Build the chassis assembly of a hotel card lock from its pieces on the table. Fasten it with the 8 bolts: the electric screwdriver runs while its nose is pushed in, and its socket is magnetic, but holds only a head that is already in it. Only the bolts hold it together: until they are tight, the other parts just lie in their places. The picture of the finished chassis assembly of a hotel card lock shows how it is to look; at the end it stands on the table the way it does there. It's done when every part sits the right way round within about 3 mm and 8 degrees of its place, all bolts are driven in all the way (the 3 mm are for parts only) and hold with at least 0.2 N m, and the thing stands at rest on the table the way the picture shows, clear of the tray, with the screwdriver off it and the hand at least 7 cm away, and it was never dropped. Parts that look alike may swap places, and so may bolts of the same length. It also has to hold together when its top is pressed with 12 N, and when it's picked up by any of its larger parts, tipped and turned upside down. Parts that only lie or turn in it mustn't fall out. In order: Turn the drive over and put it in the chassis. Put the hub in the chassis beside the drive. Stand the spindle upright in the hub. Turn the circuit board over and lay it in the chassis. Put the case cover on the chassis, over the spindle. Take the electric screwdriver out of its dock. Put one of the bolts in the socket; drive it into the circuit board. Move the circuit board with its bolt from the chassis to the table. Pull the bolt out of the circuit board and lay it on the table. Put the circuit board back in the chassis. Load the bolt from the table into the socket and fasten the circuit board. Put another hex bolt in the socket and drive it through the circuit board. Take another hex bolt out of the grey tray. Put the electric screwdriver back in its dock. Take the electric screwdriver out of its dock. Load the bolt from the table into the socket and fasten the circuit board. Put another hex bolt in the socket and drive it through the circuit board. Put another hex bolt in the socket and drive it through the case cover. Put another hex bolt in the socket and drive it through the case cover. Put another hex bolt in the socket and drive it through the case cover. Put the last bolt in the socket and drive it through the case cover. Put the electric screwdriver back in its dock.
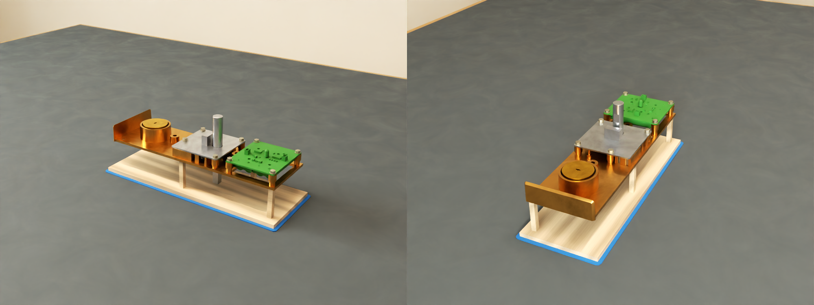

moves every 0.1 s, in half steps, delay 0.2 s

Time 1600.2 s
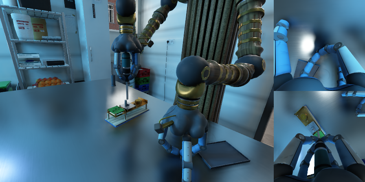C518 R488529394501600497445498417024t500480677i521502678m498524678r478500677e499499493 L537583334499600500402499519005t500513662i634500667m500488662r366500667e624517393

Rt504526483 L501496504r491500493
Rt504526483 L503492507r497500497
Rt504526483 L504492509
Rt504526483 L502492512
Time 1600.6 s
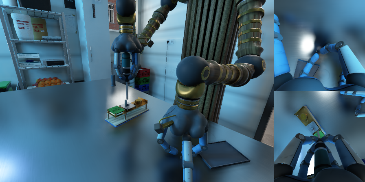C518 R488529394500600497445498417024t500480677i521502678m498524678r478500677e499499493 L537583335499600500402499519010t500515663i646500658m500485663r354500658e624517393

Rt504526483 L502492510
Rt504526483
Rt504526483
Rt504526483
